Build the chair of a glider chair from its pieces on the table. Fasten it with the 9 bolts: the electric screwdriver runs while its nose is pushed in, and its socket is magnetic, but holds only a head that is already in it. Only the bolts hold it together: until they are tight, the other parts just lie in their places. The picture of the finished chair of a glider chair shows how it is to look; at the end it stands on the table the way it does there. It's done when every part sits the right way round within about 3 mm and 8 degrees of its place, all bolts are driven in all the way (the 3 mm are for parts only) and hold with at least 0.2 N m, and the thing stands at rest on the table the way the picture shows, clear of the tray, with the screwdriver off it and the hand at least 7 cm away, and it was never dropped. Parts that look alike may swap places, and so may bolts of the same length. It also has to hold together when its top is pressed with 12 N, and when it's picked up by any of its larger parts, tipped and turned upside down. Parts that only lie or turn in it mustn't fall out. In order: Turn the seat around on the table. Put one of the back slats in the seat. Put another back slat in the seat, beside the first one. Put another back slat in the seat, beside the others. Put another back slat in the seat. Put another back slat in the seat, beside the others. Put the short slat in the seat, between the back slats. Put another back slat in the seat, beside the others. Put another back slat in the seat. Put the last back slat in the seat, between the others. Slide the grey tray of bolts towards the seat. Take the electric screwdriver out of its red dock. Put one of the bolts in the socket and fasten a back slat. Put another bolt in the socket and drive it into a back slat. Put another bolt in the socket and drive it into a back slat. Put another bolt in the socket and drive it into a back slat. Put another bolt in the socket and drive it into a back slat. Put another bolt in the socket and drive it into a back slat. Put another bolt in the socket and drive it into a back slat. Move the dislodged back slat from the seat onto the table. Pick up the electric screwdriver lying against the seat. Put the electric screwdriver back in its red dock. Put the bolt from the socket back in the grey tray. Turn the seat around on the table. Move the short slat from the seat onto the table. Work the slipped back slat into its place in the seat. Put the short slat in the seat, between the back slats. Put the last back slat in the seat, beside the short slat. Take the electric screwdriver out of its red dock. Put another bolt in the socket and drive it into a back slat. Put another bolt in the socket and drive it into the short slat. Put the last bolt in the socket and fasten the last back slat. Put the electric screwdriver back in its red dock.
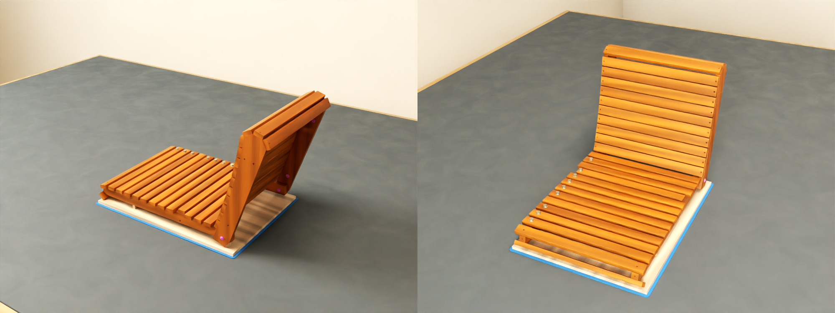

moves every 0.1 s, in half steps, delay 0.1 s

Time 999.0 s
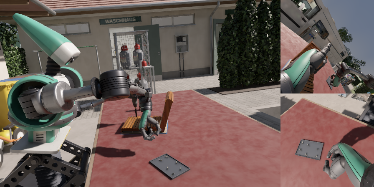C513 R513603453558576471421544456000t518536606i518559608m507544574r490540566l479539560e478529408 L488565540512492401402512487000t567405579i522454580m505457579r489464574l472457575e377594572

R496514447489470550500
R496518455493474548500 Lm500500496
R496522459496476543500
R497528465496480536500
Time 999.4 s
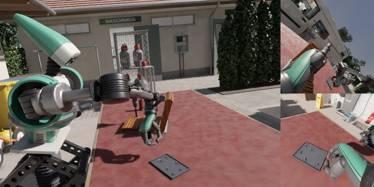C513 R511606442535590475423513438000t518536606i518559608m507544574r490540566l479539560e478531405 L488565540512492401402512487000t567405579i522454580m505457579r489464574l472457575e377594572

R496532473499486528500
R498534484501492517500
R500530493500496507500e501512506
R499520497
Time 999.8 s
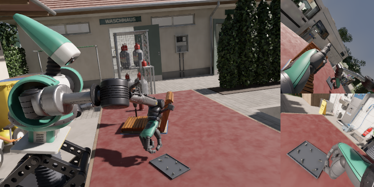C513 R510613438521595478428500431000t518536606i518559608m507544574r490540566l479539560e478536403 L488565540512492401402512487000t567405579i522454580m505457578r489464574l472457575e377594572

R499508502
Li500501496
hold
hold
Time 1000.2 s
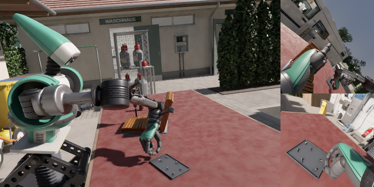C513 R510615438521595477428500431000t518536606i518559608m507544574r490540566l479539560e478536404 L488565540512492401402512487000t567405579i522454580m505457578r489464574l471457575e377594572

hold
hold
hold
hold
